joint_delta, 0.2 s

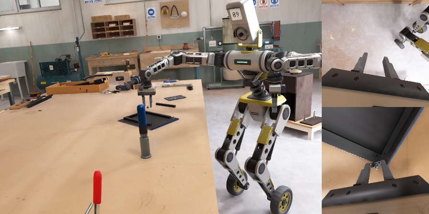R joints 102 52 -120 63 106 -74 143, 531 -434 55, 3 0 -100, 69 -72 2, 32. L joints 120 80 -116 118 -84 91 -21, 354 353 123, -1 0 -100, -85 -52 1, 45. Torso joints 305. Base. Camera 1554 1046 521, -59 -77 -26, -78 62 -8

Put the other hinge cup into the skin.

R495498501485504493678494 B500500500
